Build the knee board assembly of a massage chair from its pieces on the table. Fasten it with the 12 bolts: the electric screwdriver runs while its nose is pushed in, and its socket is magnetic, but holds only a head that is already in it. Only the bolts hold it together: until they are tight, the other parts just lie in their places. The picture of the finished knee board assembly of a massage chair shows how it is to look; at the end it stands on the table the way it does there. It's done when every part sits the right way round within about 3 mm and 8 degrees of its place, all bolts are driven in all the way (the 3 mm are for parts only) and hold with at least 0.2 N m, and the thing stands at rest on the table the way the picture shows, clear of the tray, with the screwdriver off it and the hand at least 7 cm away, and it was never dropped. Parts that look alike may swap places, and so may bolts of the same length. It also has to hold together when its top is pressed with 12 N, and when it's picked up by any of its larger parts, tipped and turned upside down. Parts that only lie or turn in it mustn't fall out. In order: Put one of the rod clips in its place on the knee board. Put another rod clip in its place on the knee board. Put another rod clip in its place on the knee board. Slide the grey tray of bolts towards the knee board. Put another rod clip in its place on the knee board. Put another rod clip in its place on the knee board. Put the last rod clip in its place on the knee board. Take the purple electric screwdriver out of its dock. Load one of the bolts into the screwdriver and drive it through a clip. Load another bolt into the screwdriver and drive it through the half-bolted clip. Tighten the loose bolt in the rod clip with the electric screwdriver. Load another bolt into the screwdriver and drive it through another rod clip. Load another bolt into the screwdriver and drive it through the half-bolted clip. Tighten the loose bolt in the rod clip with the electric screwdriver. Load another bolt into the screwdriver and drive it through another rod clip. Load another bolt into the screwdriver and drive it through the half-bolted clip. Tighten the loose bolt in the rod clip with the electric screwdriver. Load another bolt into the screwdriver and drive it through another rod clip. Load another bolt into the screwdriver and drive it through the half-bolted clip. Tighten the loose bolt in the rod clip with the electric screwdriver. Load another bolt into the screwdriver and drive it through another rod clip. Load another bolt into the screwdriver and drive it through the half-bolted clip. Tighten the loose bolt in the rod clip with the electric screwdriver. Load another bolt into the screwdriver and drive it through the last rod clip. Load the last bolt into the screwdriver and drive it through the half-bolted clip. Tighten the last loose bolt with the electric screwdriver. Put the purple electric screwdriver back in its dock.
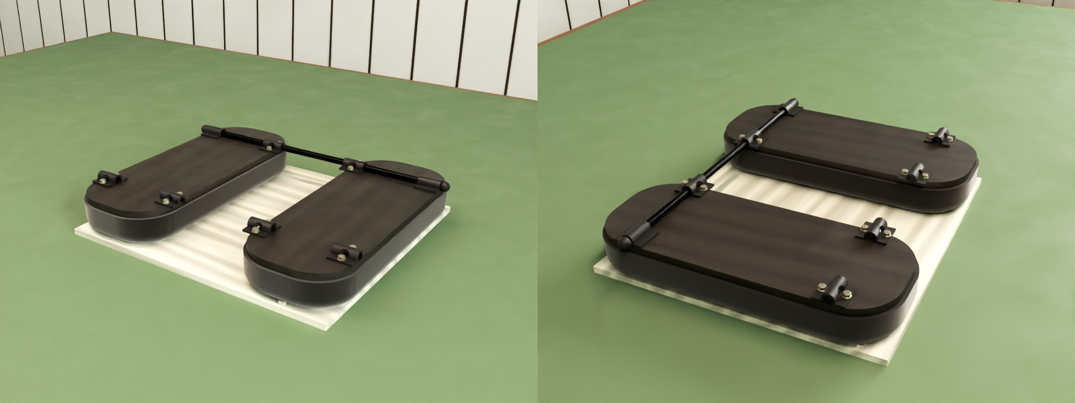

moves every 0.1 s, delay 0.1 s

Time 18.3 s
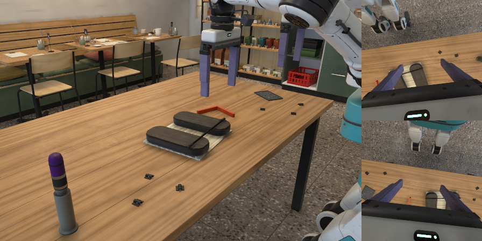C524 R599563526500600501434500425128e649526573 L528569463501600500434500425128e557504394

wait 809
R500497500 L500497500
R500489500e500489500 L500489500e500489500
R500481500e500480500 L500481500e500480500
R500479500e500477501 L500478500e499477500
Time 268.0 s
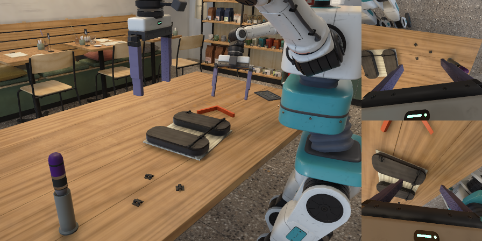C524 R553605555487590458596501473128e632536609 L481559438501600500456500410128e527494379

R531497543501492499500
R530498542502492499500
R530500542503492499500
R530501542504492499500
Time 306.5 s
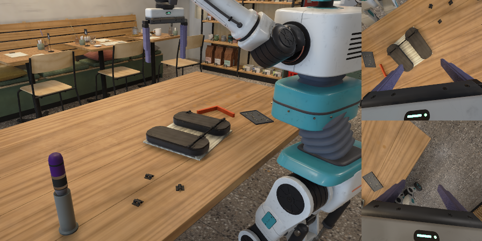C524 R690574589499600499597501475112e734533536 L486559519500600500413500451128e494492444

R477500513500495500500e492496525 L491499476500494500500
R484501509500496500500 L494501481500496500500
R491499506 L497499490500498500500
R497500502500499500500
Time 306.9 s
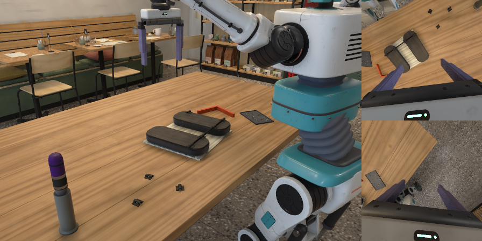C524 R682573594499600499598500482112e731532544 L482559510500600500417500445128e493494436

hold
L500500500
hold
hold
hold
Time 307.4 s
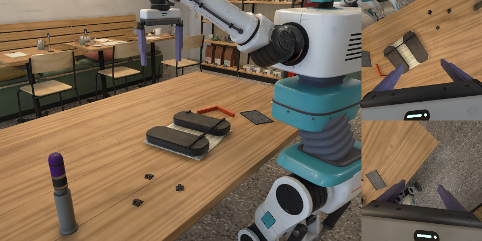C524 R682573594499600499598500482112e731532544 L482559510501600499417500445128e493494436

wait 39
L499500499
L498501498500499500500
L495502495501498500500e501500494
L492503492501497501500
L489504488501496501500e504499487
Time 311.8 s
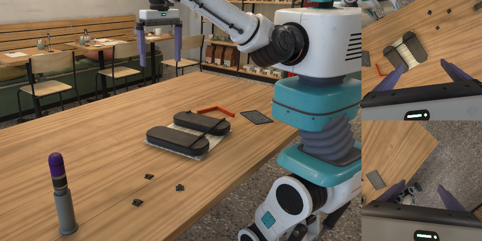C524 R681573594499600499598501482112e731531544 L481560509500600500418500443128e493495433

L487506485502495501500e505499484
L486507483502494501500e505501481
L485510481503494501500e505503480
L484512480503494500500e506504478
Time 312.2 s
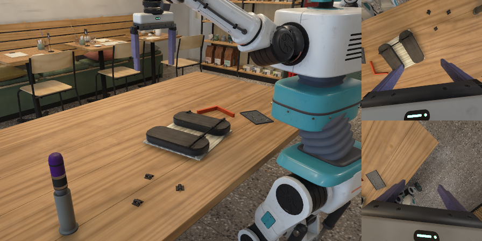C524 R682573594499600499598501482112e731532544 L475562502499600503423501436128e495495425

L486514478503493499500e506506478
L488517478504493499500e506508477
L491520480505494499500e505510476
L494522482505494498500e505512478
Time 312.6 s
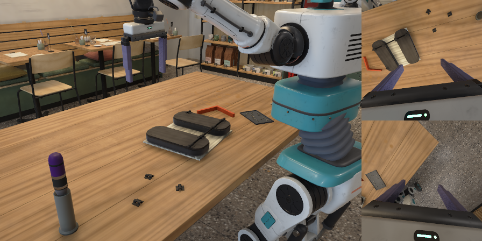C524 R681573594499600499598501482112e731532544 L469569493500600510429507429128e498499415

L497524484505495497500e504513480
L500525487505496496500
L503526491505497496500
L506526494504497496500e503516487
